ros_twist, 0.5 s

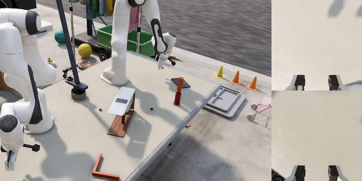R 241 -612 89, -34 15 -93, 63 -69 -34, 34. L 259 644 89, -20 -9 -98, 38 -92 1, 34. Camera 1164 -1007 1012, -48 70 -53, 80 59 6

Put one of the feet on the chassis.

right_twist: {linear: {x: -0.136, y: -0.173, z: -0.041}, angular: {x: -0.25, y: -0.51, z: -0.19}}
right_gripper: {position: 0.034}
left_twist: {linear: {x: -0.067, y: 0.204, z: -0.041}, angular: {x: 0.13, y: -0.30, z: 0.00}}
left_gripper: {position: 0.034}
